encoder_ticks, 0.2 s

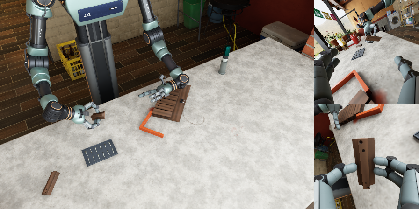R joints 0 23 84 75 -89 39, 410 -202 70, -1 79 -61, 70 -43 -57, 30, tips 0 -27 130, 12 20 131, -12 20 131. L joints 11 6 52 96 -93 -57, 435 62 95, 3 -100 0, -86 -2 -51, 118, tips 0 68 145, 12 -67 147, -12 -67 147. Torso joints 780. Base. Camera 1256 -387 964, -60 38 -70, 53 85 0
2047,2307,2999,2903,1038,2495,30,0,-27,130,12,20,131,-12,20,131,2172,2120,2644,3138,994,1399,118,0,68,145,12,-67,147,-12,-67,147,780,0,0,2048

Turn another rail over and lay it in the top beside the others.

2074,2236,2918,2967,1033,2489,15,0,-17,126,12,12,128,-12,13,128,2171,2119,2646,3135,997,1401,118,0,68,145,12,-67,147,-12,-67,147,780,0,0,2048
